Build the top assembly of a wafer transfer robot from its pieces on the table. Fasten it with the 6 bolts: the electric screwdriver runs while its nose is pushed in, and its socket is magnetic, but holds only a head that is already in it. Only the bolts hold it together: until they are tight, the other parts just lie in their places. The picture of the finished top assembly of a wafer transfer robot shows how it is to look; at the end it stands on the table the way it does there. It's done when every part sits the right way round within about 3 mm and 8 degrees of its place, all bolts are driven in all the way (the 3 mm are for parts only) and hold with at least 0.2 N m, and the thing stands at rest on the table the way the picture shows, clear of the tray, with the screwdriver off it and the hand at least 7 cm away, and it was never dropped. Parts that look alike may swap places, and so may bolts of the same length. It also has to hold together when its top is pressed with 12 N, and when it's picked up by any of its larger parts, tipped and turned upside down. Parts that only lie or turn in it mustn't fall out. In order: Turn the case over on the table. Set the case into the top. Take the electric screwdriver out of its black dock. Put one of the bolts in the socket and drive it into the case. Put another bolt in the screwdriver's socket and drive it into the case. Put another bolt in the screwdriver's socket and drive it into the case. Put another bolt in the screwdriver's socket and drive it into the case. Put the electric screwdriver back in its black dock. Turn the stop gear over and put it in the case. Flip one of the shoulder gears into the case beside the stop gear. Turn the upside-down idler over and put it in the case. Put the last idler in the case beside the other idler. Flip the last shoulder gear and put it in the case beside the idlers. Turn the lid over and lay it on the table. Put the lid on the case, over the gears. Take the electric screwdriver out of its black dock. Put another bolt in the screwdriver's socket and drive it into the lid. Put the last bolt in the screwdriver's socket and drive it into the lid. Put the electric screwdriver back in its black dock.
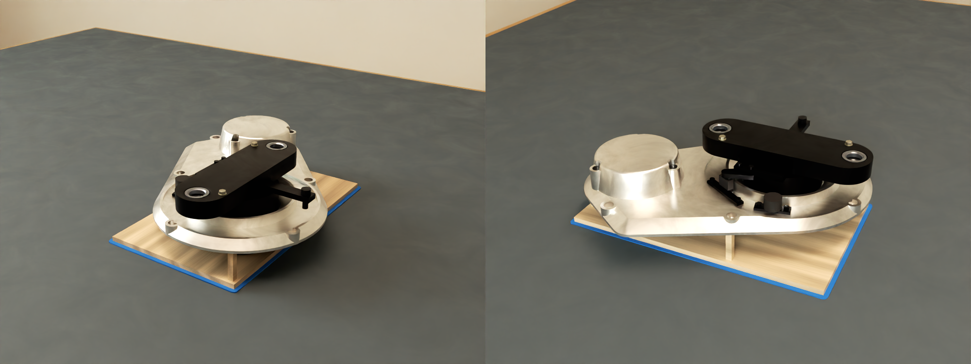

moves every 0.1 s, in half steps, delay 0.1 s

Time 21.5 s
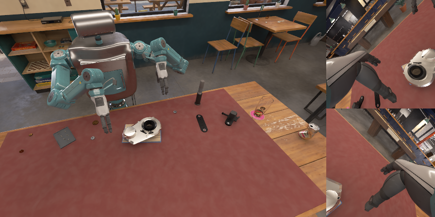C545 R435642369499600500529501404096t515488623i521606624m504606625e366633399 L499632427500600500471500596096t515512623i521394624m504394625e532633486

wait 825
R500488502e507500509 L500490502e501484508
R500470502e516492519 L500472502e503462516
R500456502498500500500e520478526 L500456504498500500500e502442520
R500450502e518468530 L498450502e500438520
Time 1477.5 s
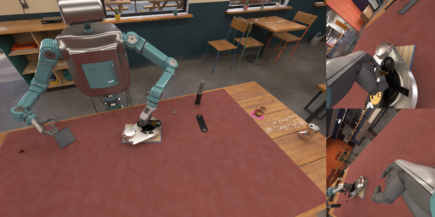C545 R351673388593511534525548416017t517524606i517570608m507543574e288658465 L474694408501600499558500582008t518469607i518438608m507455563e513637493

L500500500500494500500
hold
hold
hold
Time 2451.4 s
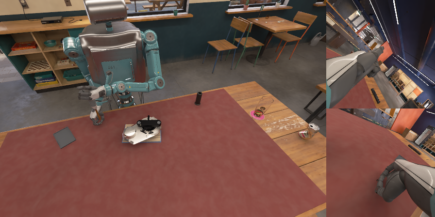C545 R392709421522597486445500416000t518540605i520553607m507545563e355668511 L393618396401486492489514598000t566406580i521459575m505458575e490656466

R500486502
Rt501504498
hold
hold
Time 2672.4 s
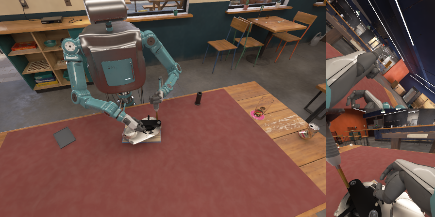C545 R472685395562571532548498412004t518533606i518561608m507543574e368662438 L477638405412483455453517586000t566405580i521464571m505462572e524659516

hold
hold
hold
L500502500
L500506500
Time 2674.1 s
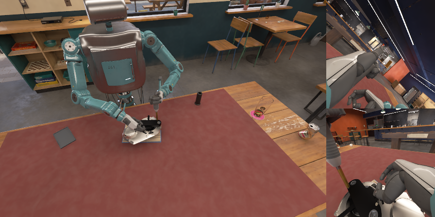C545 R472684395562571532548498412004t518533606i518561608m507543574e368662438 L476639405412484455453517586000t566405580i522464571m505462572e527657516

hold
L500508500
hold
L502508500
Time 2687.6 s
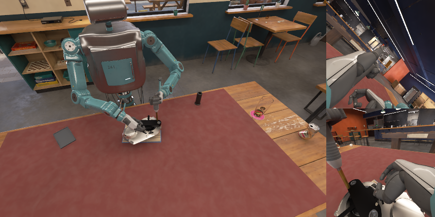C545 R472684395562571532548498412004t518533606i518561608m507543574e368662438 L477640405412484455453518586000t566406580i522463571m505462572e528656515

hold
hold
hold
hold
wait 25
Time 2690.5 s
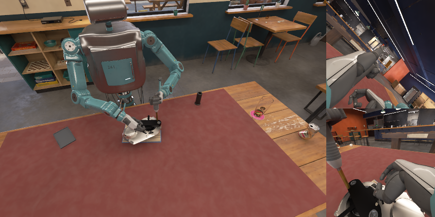C545 R472684395562571532548498412004t518533606i518561608m507543574e368662438 L477640405412484455453518586000t566406580i522463571m505462572e528656515

hold
hold
hold
hold
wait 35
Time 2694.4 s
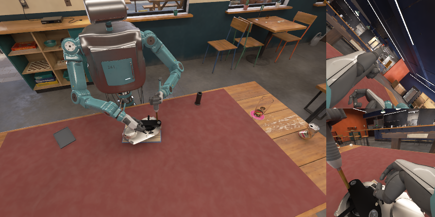C545 R472684395562571532548498412004t518533606i518561608m507543574e368662438 L477640405412484455453518586000t566406580i522463571m505462572e528656515

hold
hold
hold
hold
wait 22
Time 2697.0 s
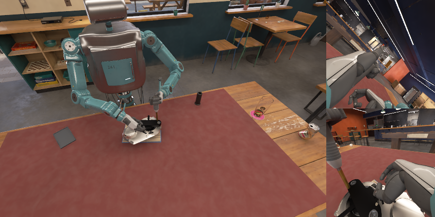C545 R472684395562571532548498412004t518533606i518561608m507543574e368662438 L477640405412484455453518586000t566406580i522463571m505462572e528656515

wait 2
R496500498
R480494494498498502500
R461488491494496503500
R441482489489494507500
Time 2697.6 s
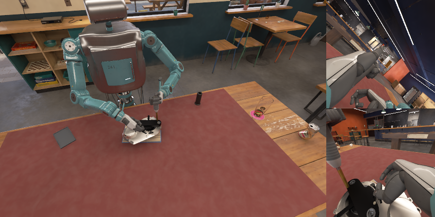C545 R469684394561572532549497413004t518533606i518561608m507543574e366662438 L477640405412484455453518586000t566406580i522463571m505462572e528656515

R425480488485492511500
R415478485483490513500
R409480484481490512500
R407482486481488512500
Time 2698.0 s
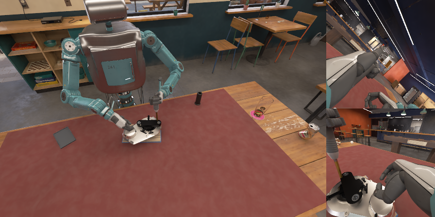C545 R452679391554580526554491416004t518533606i518561608m507543574e354660435 L477640405412484455453518586000t566406580i522463571m505462572e528656515

R405486488481488512500
R405486488481490512500
R405486488481490512500
R405490490481488512500
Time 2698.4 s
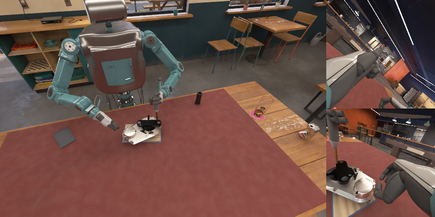C545 R432676388545588517561484423004t518533606i518561608m507543574e336654435 L477640405412484455453518586000t566406580i522463571m505462572e528656515

R403492490481488512500
R405492490481490512500
R405492490481490512500
R404492492481488512500
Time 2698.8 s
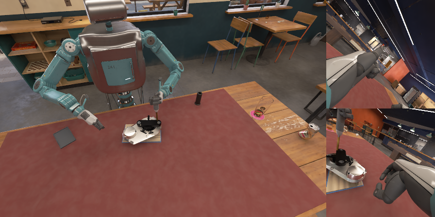C545 R411675386536593507569479430004t518533606i518561608m507543574e319644438 L477640405412484455453518586000t566406580i522463571m505462572e528656515

R406492492481490512500
R414494495483490511500
R426496496485492509500
R442496495489494507500
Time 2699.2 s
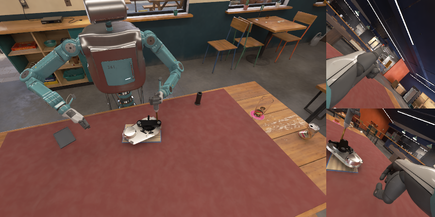C545 R391673384528596497576476439004t518533606i518561608m507543574e304631444 L477640405412484455453518586000t566406580i522464571m505462572e528656515

R460496495494496505500
R480500496
hold
R500502500500500502500
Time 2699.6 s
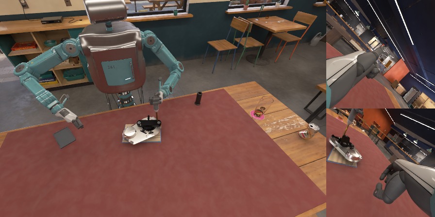C545 R384672383525596493578475442004t518533606i518561608m507543574e299624447 L477640405412484455453518586000t566406580i522464571m505462572e528656515

hold
R502500500500500500500
hold
R500500500
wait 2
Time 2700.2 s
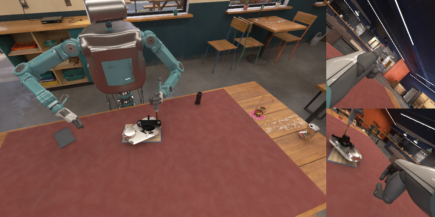C545 R384673383525597493578476442004t518533606i518561608m507543574e299624447 L477640405412484455453518586000t566406580i522464571m505462572e528656515

hold
L502506498
L500502498
L502498500
L502492500i500499494
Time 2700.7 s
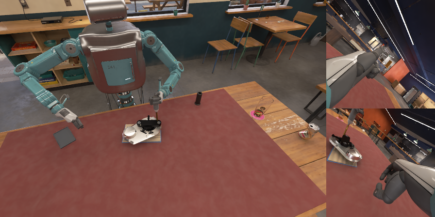C545 R384673383525597493578476442004t518533606i518561608m507543574e299624447 L476640405412484455453517586000t566406580i522464571m505462572e528656515

L502484500
L500472500
L498464500m501498494
L498462500
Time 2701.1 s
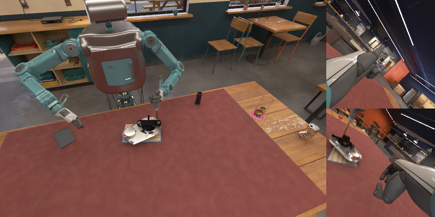C545 R384672383525597493578476442004t518533606i518561608m507543574e299624447 L477636405412483455453517586000t566406580i521464571m505462572e528655515

L500458500
L500458500m500498494
L500466502
hold
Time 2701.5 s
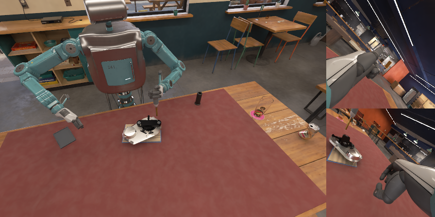C545 R384673383525597493578476442004t518533606i518561608m507543574e299624447 L477627405412483455453517586000t566406580i521464571m505462572e530653514

L500496500
hold
hold
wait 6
B495507500
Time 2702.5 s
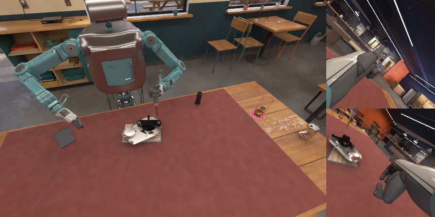C545 R384673383525597493578476442004t518533606i518561608m507543574e299624447 L477626405412483455453517586000t566406580i521464571m505462572e531653513

B486518500
B476529500
B469538500
B465542499
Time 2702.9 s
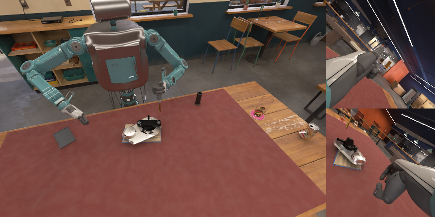C545 R390673393525597493578476442004t518533606i518561608m507543574e304624454 L483626415412483455453517586000t566406580i521464571m505462572e536653521

B465542499
B469538500
B475531500
B484520500
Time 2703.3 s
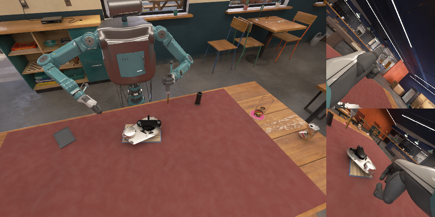C545 R403672413525597492578476442004t518533606i518561608m507543574e317624474 L496626434412483455453517586000t566406580i521464571m505462572e549653540

Li501498494 B494508500
hold
hold
hold
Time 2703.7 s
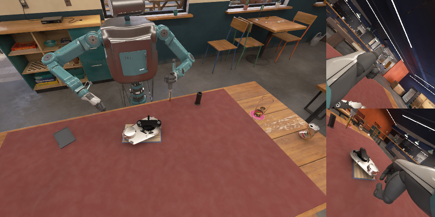C545 R406673416525597493578476442004t518533606i518561608m507543574e321624480 L498627437412483455453517586000t566406580i522464571m505462572e553653546

hold
hold
hold
hold
hold
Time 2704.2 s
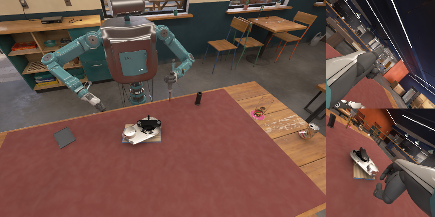C545 R406673416525597493578476442004t518533606i518561608m507543574e321624480 L498626437412483455453517586000t566406580i522464571m505462572e553653546

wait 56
L506498503
L519494508
L537492515500494498500
L554492523500486500500
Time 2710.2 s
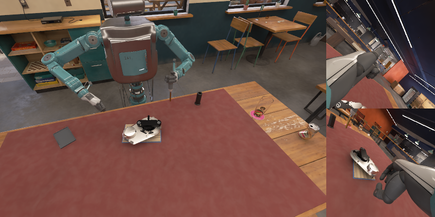C545 R406673416525597493578476442004t518533606i518561608m507543574e321624480 L500626438412483455453517586000t566406580i522464571m505462572e554652547

L568492528498478500500
L582488531498474500500
L589486534498470500500
L593490534498470500500
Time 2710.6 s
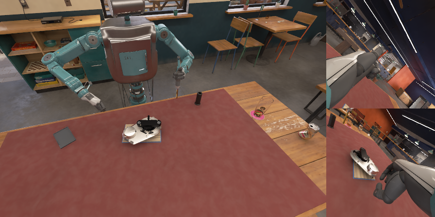C545 R406673416525597493578476442004t518533606i518561608m507543574e321624480 L514624443419483443441518579000t566406580i522464571m505462572e553652558

L595492536498468500500
L595494538498468502500
L593496538498468502500
L593496538498468500500
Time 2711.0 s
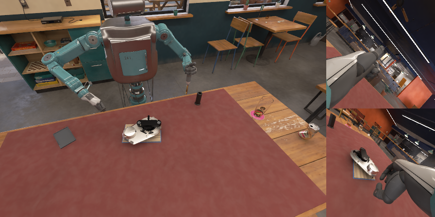C545 R406673416525597493578476442004t518533606i518561608m507543574e321624480 L535622450434481427425518563000t566406580i522464571m505462572e548653570

L593500536498468500500
L593508536498468502500
L586524531498472502500
L570548524500480500500
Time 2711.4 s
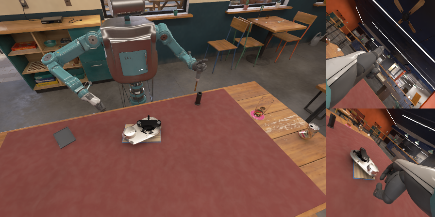C545 R406673416525597493578476442004t518533606i518561608m507543574e321624480 L555623458452480415413519545000t566406580i522464571m505462572e541655577

L547572516500486500500
L519590508
L502596502e469524491
L500590500
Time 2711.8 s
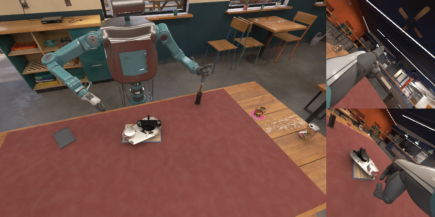C545 R406673416525597493578476442004t518533606i518561608m507543574e321624480 L566637462462479410408519535000t566406580i522464571m505462572e535658578

L500576500
L500554500
L500534500
L500516500
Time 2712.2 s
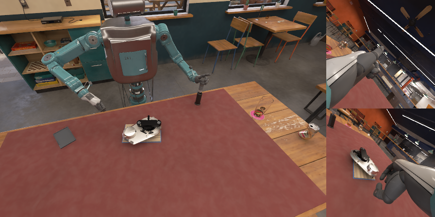C545 R406673416525597493578476442004t518533606i518561608m507543574e321624480 L566653462462478410408519535000t566406580i522464571m505462571e531662576

hold
hold
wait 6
L500502500
L500504500502500500500
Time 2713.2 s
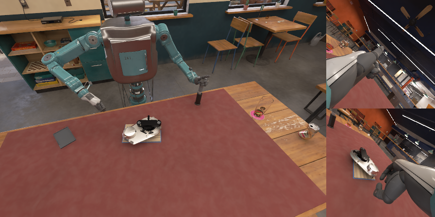C545 R406673416525597493578476442004t518533606i518561608m507543574e321624480 L566655462462479410408518535000t566406580i522464571m505462572e531662576

L500504500
L500504500
L500504500
L500504500
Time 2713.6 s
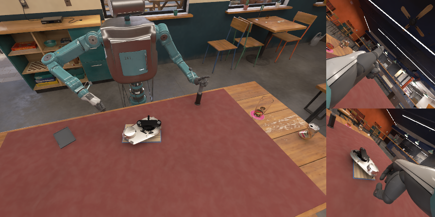C545 R406673416525597493578476442004t518533606i518561608m507543574e321624480 L566656462462479410408518535000t566406580i522464571m505462572e531662575

L500504502
L500504502
L500506500
L500500500
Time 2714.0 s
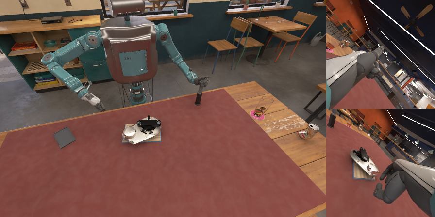C545 R406673416525597493578476442004t518533606i518561608m507543574e321624480 L566657462462479410408518535000t566406580i522464571m505462572e531662575

hold
hold
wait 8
L502500500500500500500i500498497m500498497
Li500491513m500491514
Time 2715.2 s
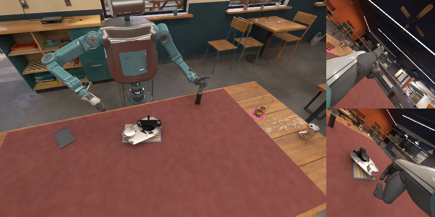C545 R406673416525597493578476442004t518533606i518561608m507543574e321624480 L566657462462479410408518535000t566406580i522464571m505462572e531662575

Li501472528m500472532
Li501462531m500457536
Li502465519m500463525
Li501481508
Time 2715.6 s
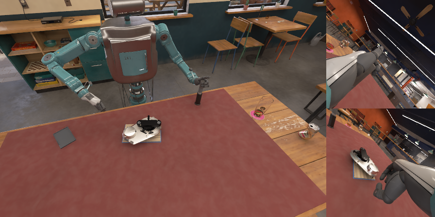C545 R406673416525597493578476442004t518533606i518561608m507543574e321624480 L566657462461479410408518535000t565405580i522442597m505440602e531662575

Li500490502m500491502
hold
hold
hold
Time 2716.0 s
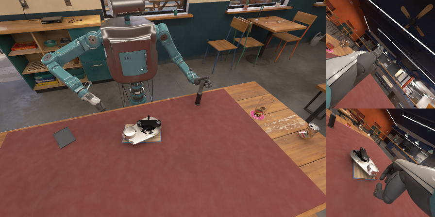C545 R406673416525597493578476442004t518533606i518561608m507543574e321624480 L566657462462479410408518535000t564405580i523421605m505417611e531662575

hold
hold
hold
Lt500499500
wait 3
Lt499500500
L499504508
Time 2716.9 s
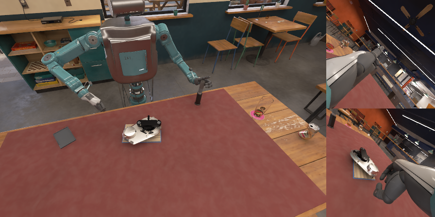C545 R406673416525597493578476442004t518533606i518561608m507543574e321624480 L566656462461479410408518535000t566404580i523420605m505416611e531662575

L496508522
L503510536
L516510546t499500500
L528510549
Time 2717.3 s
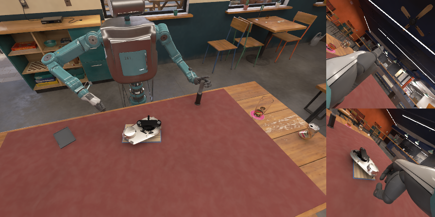C545 R406673416525597493578476442004t518533606i518561608m507543574e321624480 L566658466462479410408518535000t565404580i523420605m505416611e530661579

L536510547
L536510545
L534506545t501500500
L525506534
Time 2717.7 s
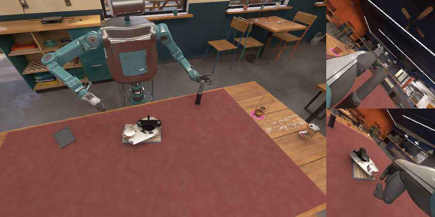C545 R406673416525597493578476442004t518533606i518561608m507543574e321624480 L573660476462479410408518535000t564404580i523420605m505416611e533656584

L513502517
hold
hold
hold
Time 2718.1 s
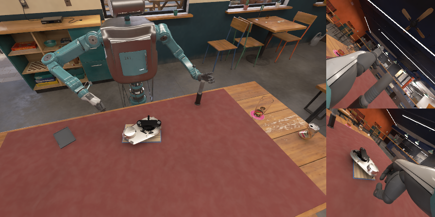C545 R406673416525597493578476442004t518533606i518561608m507543574e321624480 L576660481461479410408518535000t565404580i523420605m505416611e535654586

hold
hold
hold
hold
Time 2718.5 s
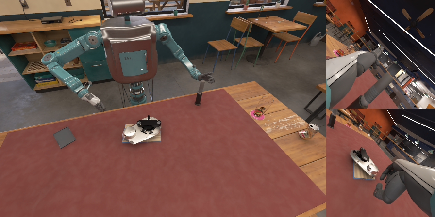C545 R406673416525597493578476442004t518533606i518561608m507543574e321624480 L576660481461479410408518535000t565404580i523420605m505416611e535654586

hold
hold
hold
hold
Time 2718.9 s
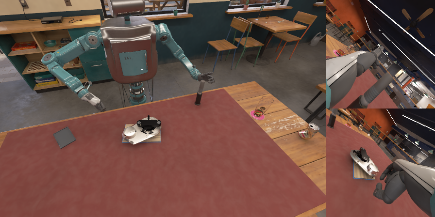C545 R406673416525597493578476442004t518533606i518561608m507543574e321624480 L576660481461479410408518535000t565404580i523420605m505416611e535654586

done
